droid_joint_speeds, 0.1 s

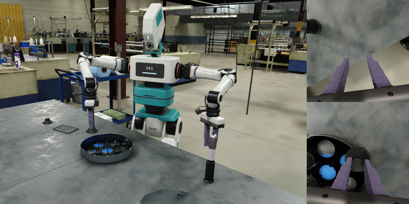R joints 105 32 -120 83 -73 70 -72, 532 -208 876, 0 0 -100, -90 -44 0, 30. L joints 96 65 -108 78 -85 78 -30, 490 472 858, 1 1 -100, -67 -74 -1, 45. Torso joints 344. Base. Camera 1693 587 1409, -91 -32 -27, -34 94 3

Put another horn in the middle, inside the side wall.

[-0.06, -0.22, 0.03, -0.19, 0.06, 0.00, 0.37, 0.83, 0.00, 0.00, 0.00, 0.00, 0.00, 0.00, 0.00, 0.65, 0.000, 0.000, 0.000, 0.00]
